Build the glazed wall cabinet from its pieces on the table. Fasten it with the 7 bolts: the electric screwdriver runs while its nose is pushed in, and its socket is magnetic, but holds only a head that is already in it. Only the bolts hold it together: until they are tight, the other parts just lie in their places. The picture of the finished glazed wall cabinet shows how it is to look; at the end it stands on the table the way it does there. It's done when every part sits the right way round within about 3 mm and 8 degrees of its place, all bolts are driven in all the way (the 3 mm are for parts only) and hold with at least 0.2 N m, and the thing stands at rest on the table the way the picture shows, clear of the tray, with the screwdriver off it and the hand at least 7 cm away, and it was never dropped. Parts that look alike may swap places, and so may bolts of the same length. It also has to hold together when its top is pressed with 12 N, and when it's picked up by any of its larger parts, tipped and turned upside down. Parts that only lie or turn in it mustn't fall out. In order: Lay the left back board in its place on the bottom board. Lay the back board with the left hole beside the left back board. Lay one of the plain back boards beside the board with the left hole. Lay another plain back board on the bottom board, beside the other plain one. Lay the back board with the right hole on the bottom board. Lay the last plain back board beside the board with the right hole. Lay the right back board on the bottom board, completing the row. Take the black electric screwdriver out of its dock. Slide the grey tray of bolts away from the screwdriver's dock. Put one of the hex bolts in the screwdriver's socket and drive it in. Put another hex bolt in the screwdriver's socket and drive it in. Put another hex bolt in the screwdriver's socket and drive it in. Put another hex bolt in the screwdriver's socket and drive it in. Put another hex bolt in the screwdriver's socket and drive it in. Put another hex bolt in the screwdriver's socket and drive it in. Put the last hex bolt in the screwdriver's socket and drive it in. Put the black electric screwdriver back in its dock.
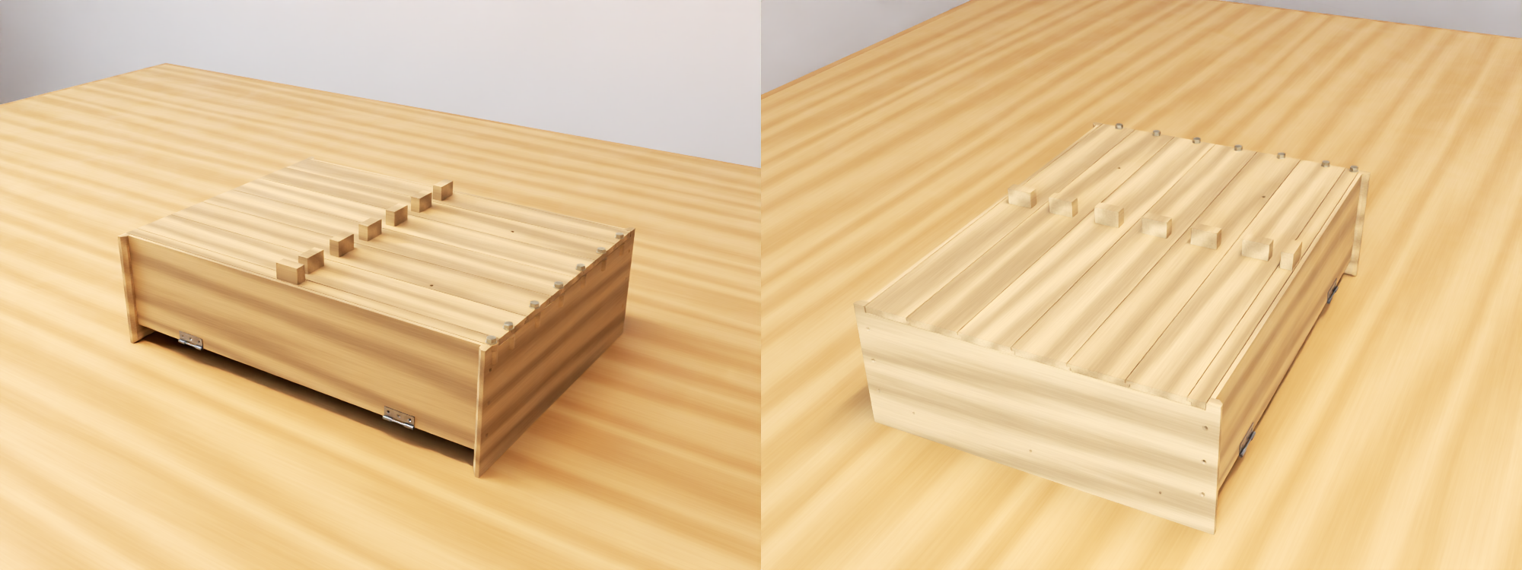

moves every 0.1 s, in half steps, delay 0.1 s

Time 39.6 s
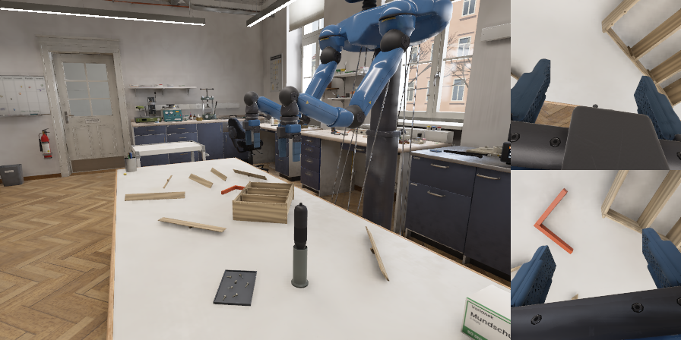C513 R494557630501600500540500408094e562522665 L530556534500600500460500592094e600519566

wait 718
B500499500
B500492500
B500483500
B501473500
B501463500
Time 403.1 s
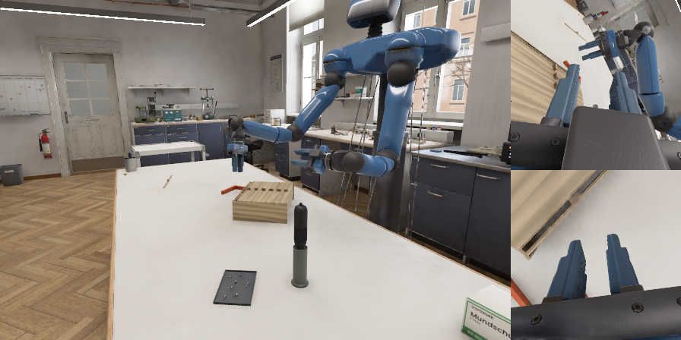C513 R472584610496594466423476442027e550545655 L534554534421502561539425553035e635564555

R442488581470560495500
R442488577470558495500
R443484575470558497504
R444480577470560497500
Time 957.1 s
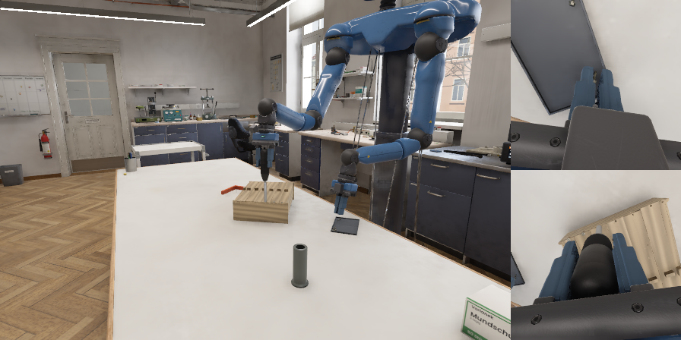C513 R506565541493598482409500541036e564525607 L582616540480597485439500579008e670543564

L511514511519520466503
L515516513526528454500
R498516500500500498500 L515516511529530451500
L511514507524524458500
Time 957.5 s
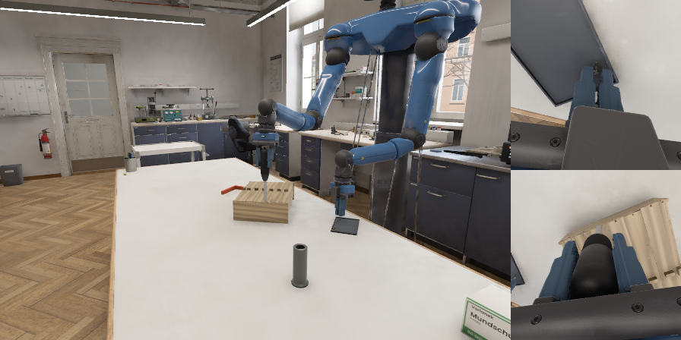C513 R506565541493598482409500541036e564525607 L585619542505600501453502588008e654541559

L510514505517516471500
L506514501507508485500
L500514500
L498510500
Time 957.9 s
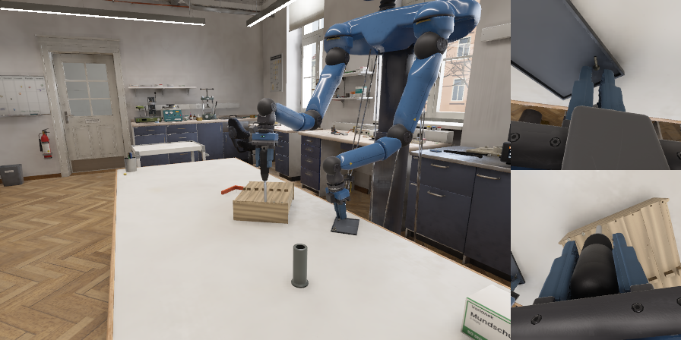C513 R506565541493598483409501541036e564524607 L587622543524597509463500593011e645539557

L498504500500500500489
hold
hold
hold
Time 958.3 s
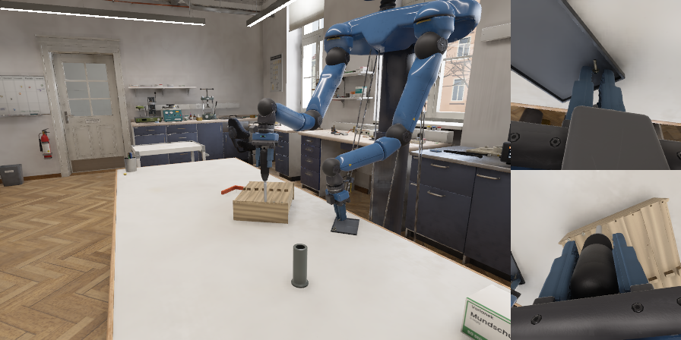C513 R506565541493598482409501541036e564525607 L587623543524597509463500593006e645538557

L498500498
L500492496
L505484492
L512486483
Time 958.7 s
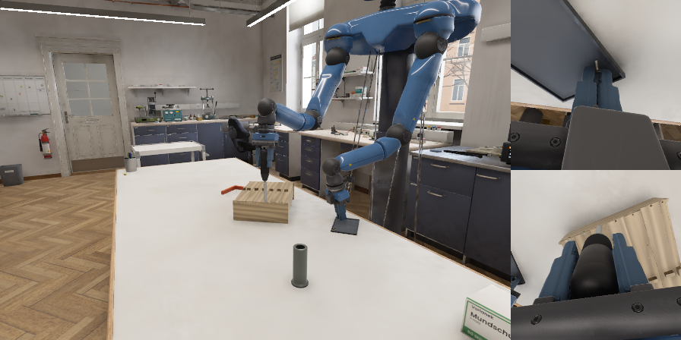C513 R506565541493598482409501541036e564525607 L587621543524597509463500593006e646539557

L517492473
L517502473
L512508479
L505512488
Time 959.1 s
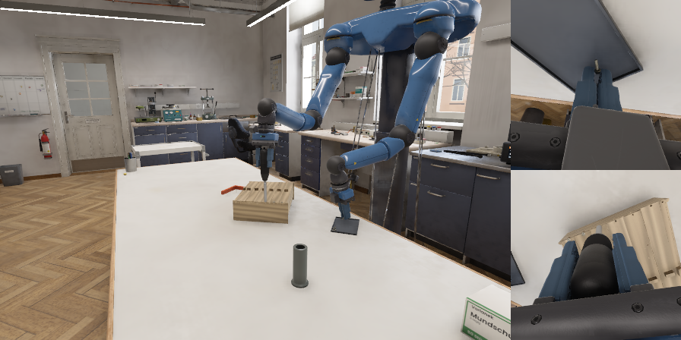C513 R506565541493598482409501541036e564525607 L591620538524597510463500593006e649540556

R500516502 L500512496
L498508498
L498504500500500500514
L498500500500500500506
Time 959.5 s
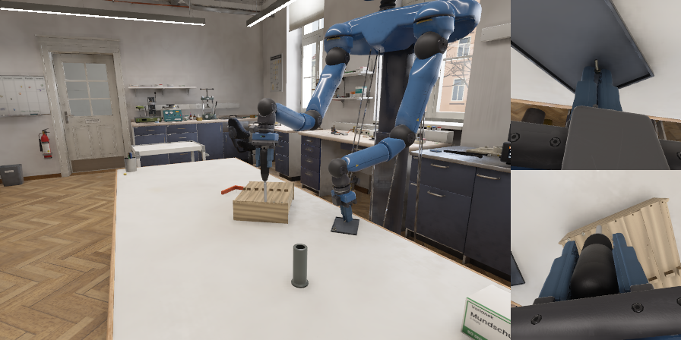C513 R506565541493598482409501541036e564525607 L591622537524597509463500593006e648539556

L498500500
hold
hold
hold
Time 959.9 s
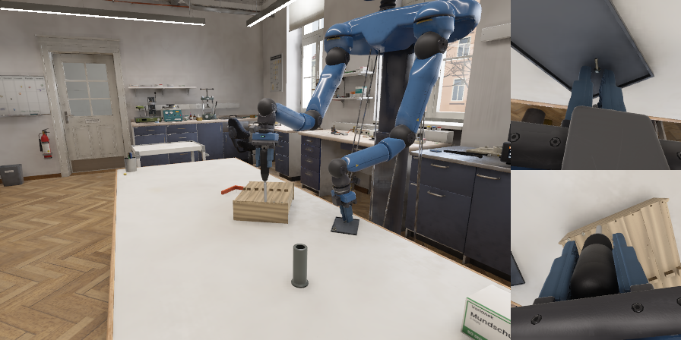C513 R506565541493598482409501541036e564525607 L591622537524597509463500593012e648539556

L498498500
L498486500
L496474500500498500500
L490470497497490508503
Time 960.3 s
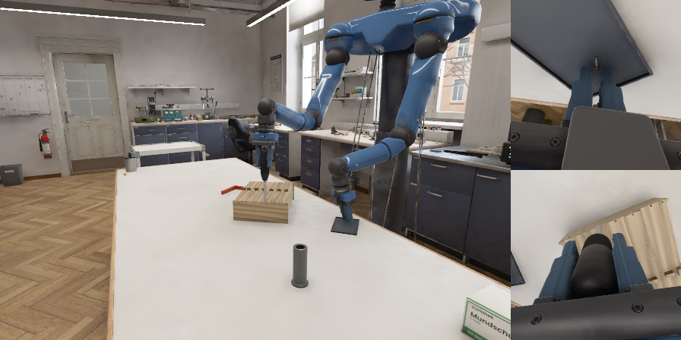C513 R506565541493598482409501541036e564525607 L591620537524597509463500593012e649540556

L487472493493478513500
L481476486486466521500
L476480482483460527497
L479494484488466521500
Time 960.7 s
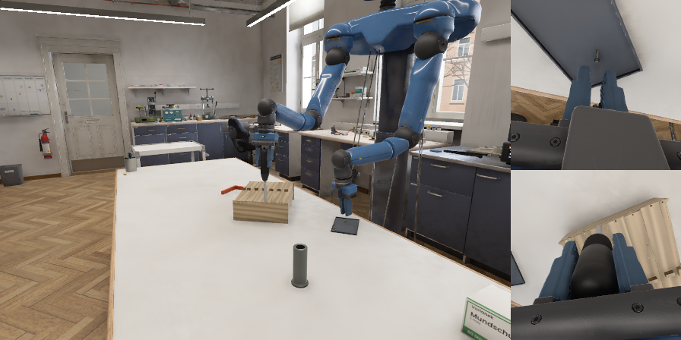C513 R506565541493598482409501541036e564525607 L588614535510599505446501584015e657542559

L485512491491476513500
L490526495495488508500
L496530500
L496518500
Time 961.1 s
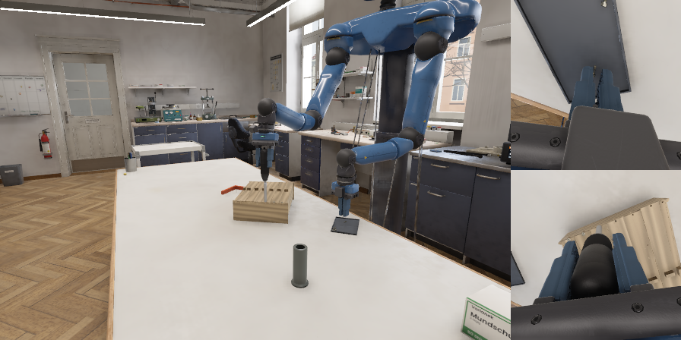C513 R506565541493598482409501541036e564525607 L585617533500600500433500575007e659542559

hold
hold
hold
hold
hold
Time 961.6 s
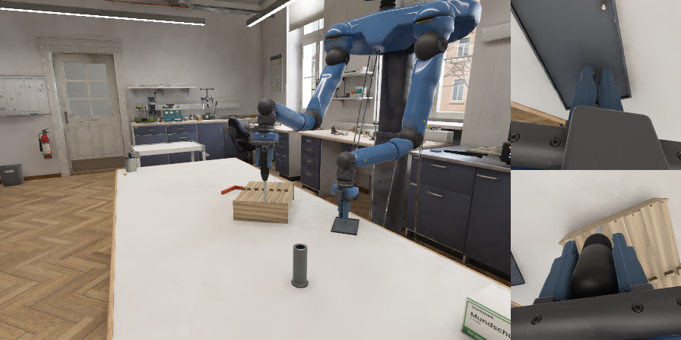C513 R506565541493598482409501541036e564525607 L585618533500600500434500575007e659542559

hold
hold
hold
hold
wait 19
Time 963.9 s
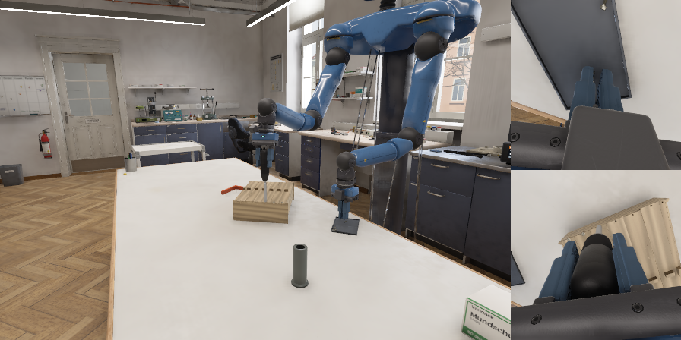C513 R506565541493598482409501541036e564525607 L585618533500600500434500575007e659542559

hold
hold
hold
hold
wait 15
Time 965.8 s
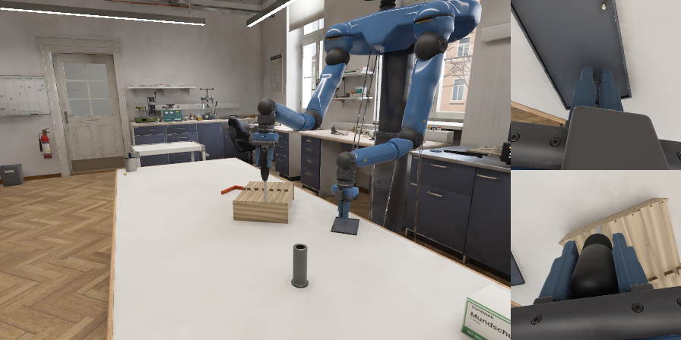C513 R506565541493598482409501541036e564525607 L585618533500600500434500575007e659542559

hold
hold
hold
hold
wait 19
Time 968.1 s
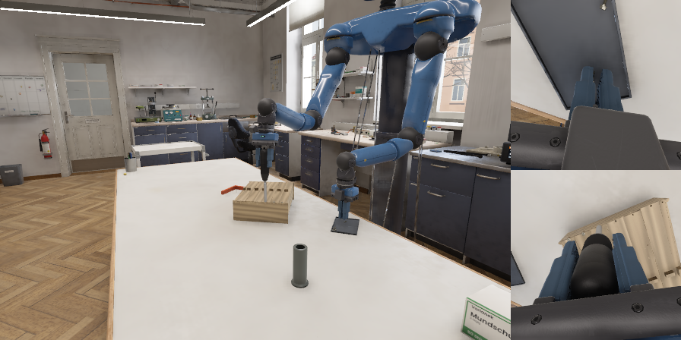C513 R506565541493598482409501541036e564525607 L585618533500600500434500575007e659542559

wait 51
R504512504498500502500 L498506500500502500500
R509506511493500505500 L500516498500508500500
R514504519487500511500 L500520498500510500500
R521506530479500514500 L498518500
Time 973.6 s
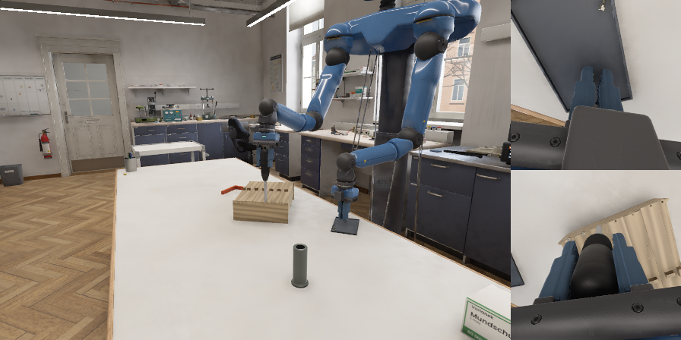C513 R507564542490597479409500541036e568529612 L585620533500600500436500577007e658542559

R527508537474500518500 L498514500
R527510537474500518500 L498512500
R521510532481500514500 L500510500
R516508522487500509500
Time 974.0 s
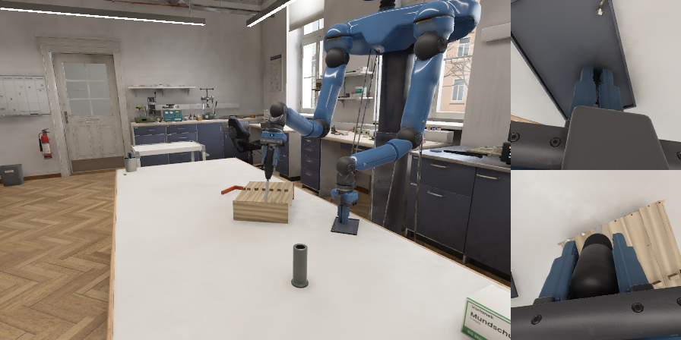C513 R512565550477589460409495542036e582539627 L585623533500600500437500578007e657542559

R509502511494500503500 L498502498500500500492
R502492504
R500476498500498498500
R502460496500494502500
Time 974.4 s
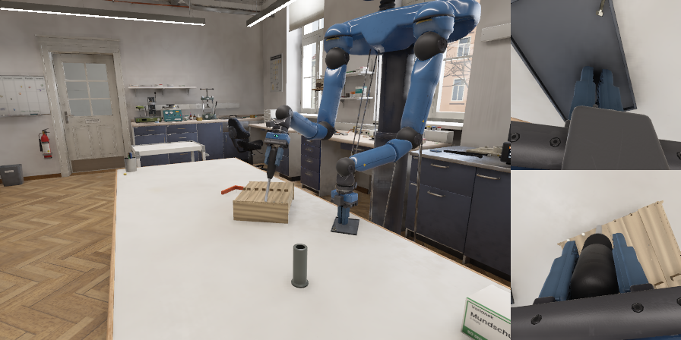C513 R514564551475586456409494542036e584539629 L585624533500600500437500578007e657542559

R524456498493478507500
R558464507489456511500
R579470516487440513500
R589476516489434513500
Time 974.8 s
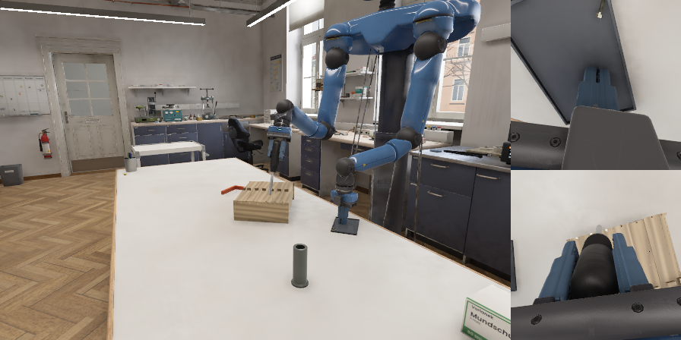C513 R522556552481582446402490520036e588541634 L585624533500600500437500578001e657542559

R589488514489434515500
R587500516487432515500
R587510516487432513500
R587516516487434513500
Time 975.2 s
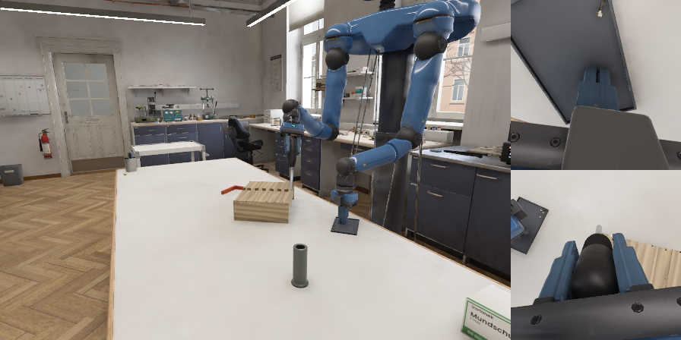C513 R541555556503576435406479471036e597543641 L585624533500600500437500578001e657542559

R577520517489442511500
R559518516491456509500
R537512510495474506500
R516504504498488502500
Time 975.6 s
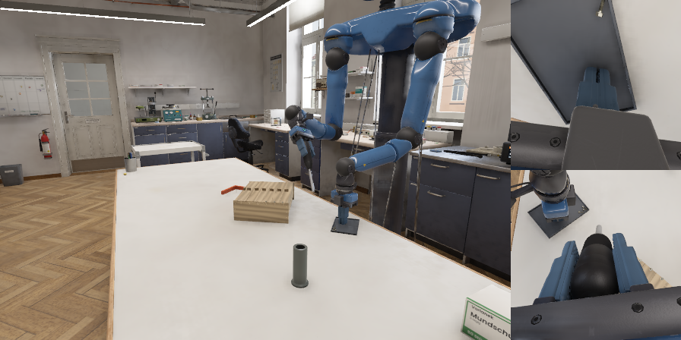C513 R556559559523572434425469441036e601543645 L585624533500600500437500578001e657542559

hold
hold
hold
hold
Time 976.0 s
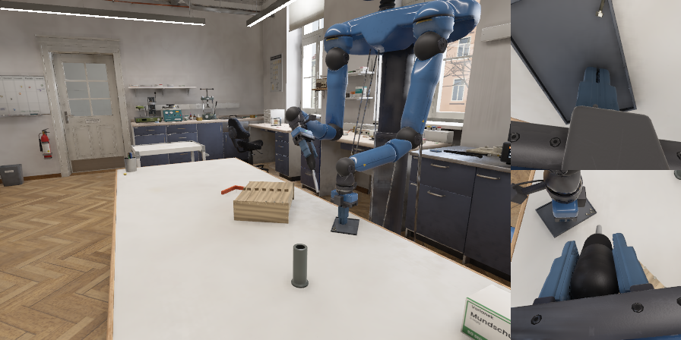C513 R557559559524572435427469439036e601543645 L585624533500600500437500578001e657542559

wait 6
L502500500
L502486500
L500470498
L494456499506492499500
L486450501516480496500
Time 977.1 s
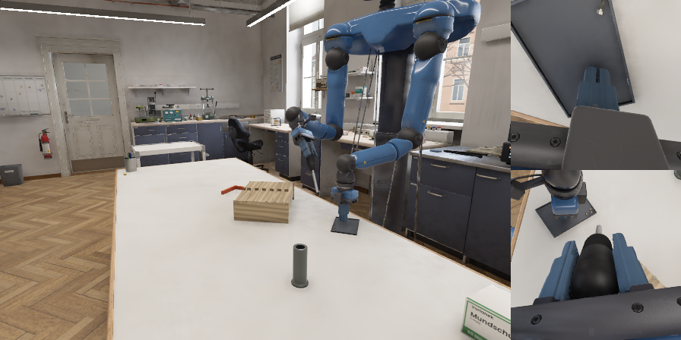C513 R557559559524572435427469439036e601543645 L585618533500600502436499576001e658542559

L476450504525466492500
L467452505533456491500
L464454503537452491500
L464456503537452491500
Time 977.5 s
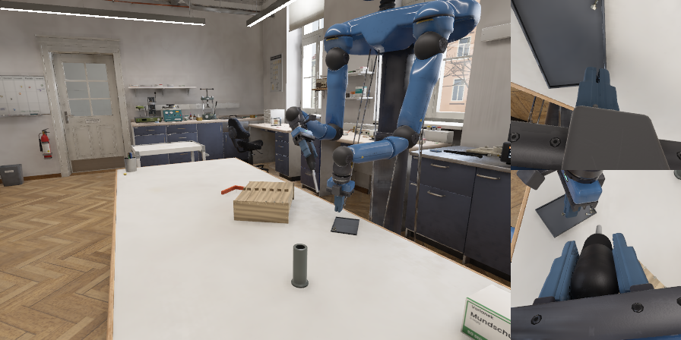C513 R556559559524572435427469439036e601543645 L578607534502597525415488552001e649539553

L463462505537452491500
R502498502 L461468504537452491500
L462474502537452491500
L460478502535452491500
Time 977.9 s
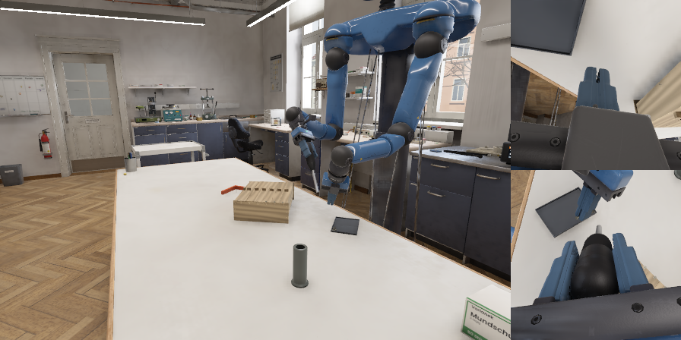C513 R557559559524572435427469439036e601543645 L570600535494586551402486514001e640535545

L460486502535452493500
L462492500533454493500
L470494499527464494500
L480496500518476498500
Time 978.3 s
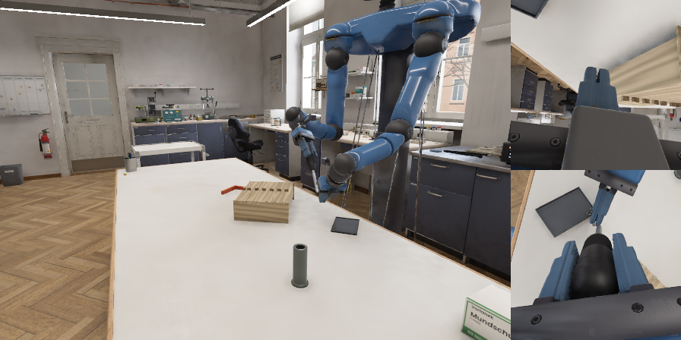C513 R556559559524572435427469439036e601543645 L561598535480572566403493478001e636532539

L490498501508488499500
L498496500502496500500
hold
L502500500
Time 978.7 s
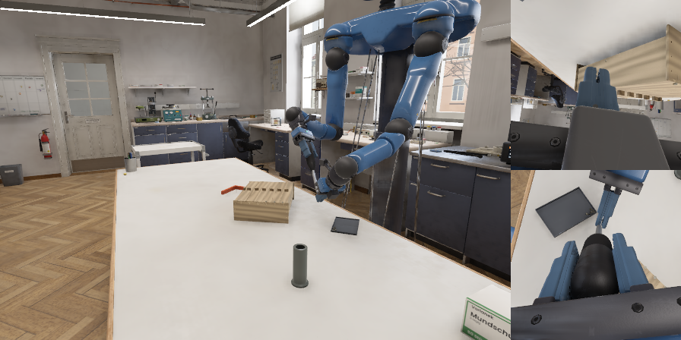C513 R557559559524572435427469439036e601543645 L560598535476570567404494472001e636532539

hold
hold
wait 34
R500500498
R498504496
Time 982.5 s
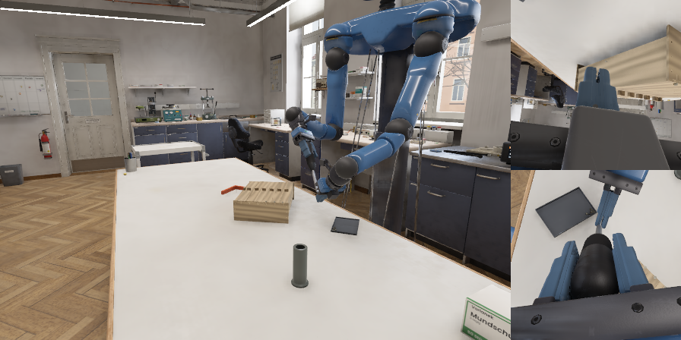C513 R557559559524572435427469439036e601543645 L560598535476570567404494473001e636532539

R499508494500500500500
R498506496
R500504498
R500502498
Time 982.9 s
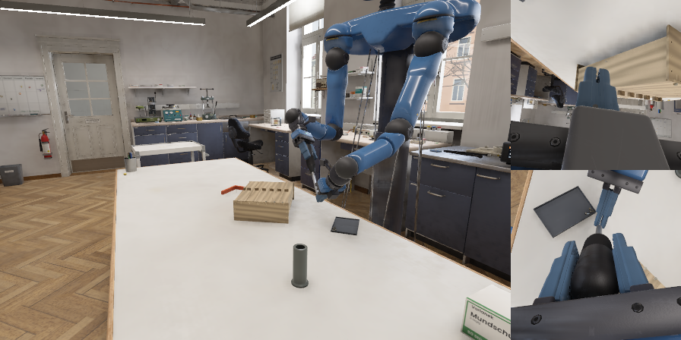C513 R556561558524572435427469439036e601543645 L560598535476570567404494473001e636532539

hold
R502500500
R502500500501508494500
R502500500503522486500
R502500500504530480500
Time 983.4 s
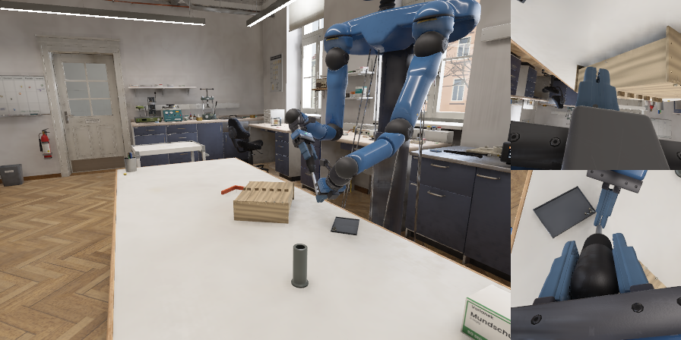C513 R556561558524571434423472442036e602543646 L560598535477570567404494473001e636532539

R500500500504530478500
R500500500504530478500
R498500498504530478500
R498500498504532478500
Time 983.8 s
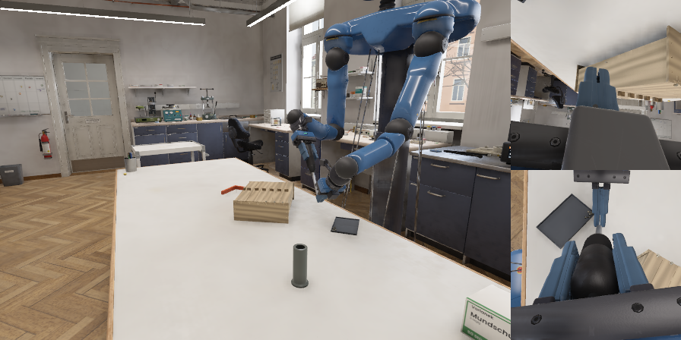C513 R556561558519570431409487461036e604543647 L560598535477570567404494473001e636532539

R500500498504532478500
R500500498504530480500
R498500498504530480500
R498500498504530478500
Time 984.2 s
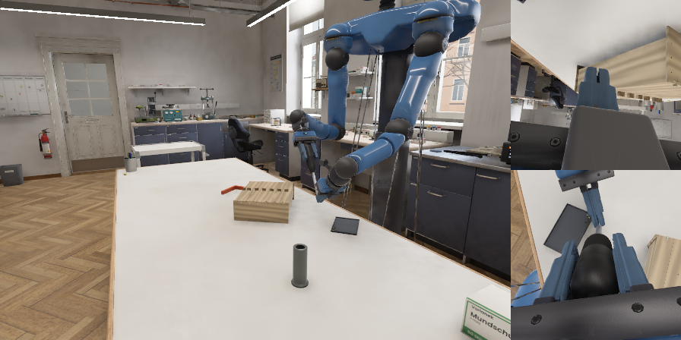C513 R555561557514570430401503484036e606543649 L560598535477570567404494473001e636532539

R498500500504532478500
R498502500504532478500
R498502500504530480500
R500500498503522486500
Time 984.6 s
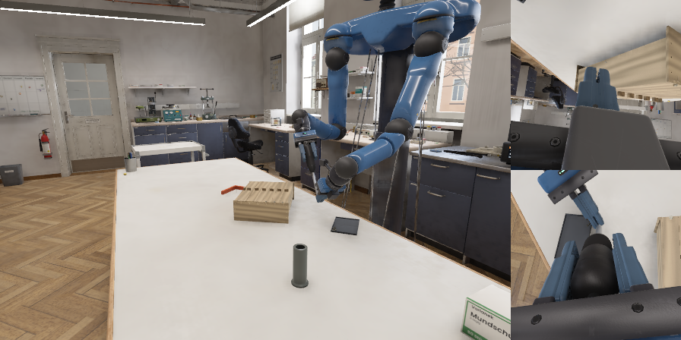C513 R555562557508570429402520508036e607543651 L560598535477570567404494473001e636532539

R500500498
R500500498500502498500
hold
hold
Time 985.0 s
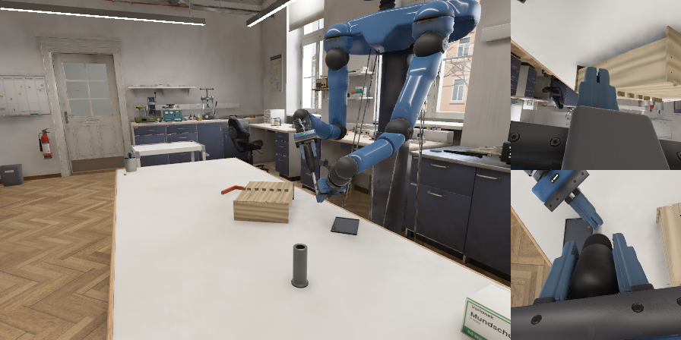C513 R555561557506571430404524516036e607543651 L560598535476570567404494473001e636532539

hold
hold
hold
hold
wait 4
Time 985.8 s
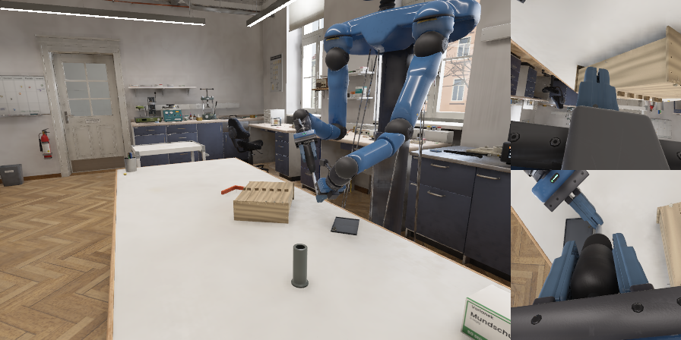C513 R555562557507571430404524516036e607543651 L560598535476570567404494473001e636532539

hold
hold
hold
hold
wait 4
